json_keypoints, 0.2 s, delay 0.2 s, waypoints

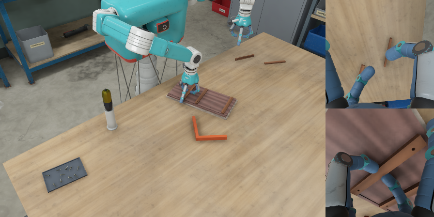R 416 -50 13, 0 0 -100, 95 33 0, 10, tips 0 -11 110, 81 0 119, 0 12 110, -86 0 117. L 399 330 179, 1 0 -100, -83 -55 0, 27, tips 0 20 111, 96 0 108, 0 -20 111, -96 0 109. Base. Camera 1155 -854 903, -56 48 -68, 65 76 0
{"right": {"points": [416.1, -50.4, 133.3, 402.0, -55.2, 13.3, 430.4, -45.4, 13.3], "thumb": [0.0, -11.3, 110.1], "index": [80.7, 0.0, 119.2], "middle": [0.0, 12.1, 110.2], "ring": [-86.3, 0.0, 116.6]}, "left": {"points": [398.0, 330.3, 298.7, 379.4, 317.2, 178.6, 418.3, 342.9, 178.9], "thumb": [0.0, 20.1, 111.1], "index": [96.4, 0.0, 108.4], "middle": [0.0, -19.9, 110.8], "ring": [-96.0, 0.0, 108.7]}, "base": [0.0, 0.0, 0.000]}

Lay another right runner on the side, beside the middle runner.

{"right": {"points": [416.6, -51.4, 132.6, 404.7, -54.5, 12.6, 427.6, -46.8, 12.6], "thumb": [0.0, -9.0, 108.6], "index": [80.6, 0.0, 119.2], "middle": [0.0, 9.4, 107.8], "ring": [-88.5, 0.0, 115.0]}, "left": {"points": [398.1, 330.1, 298.8, 379.5, 317.1, 178.7, 418.3, 342.7, 178.9], "thumb": [0.0, 20.2, 111.7], "index": [95.7, 0.0, 108.7], "middle": [0.0, -20.6, 111.2], "ring": [-96.1, 0.0, 108.4]}, "base": [-0.6, 0.0, 0.000]}
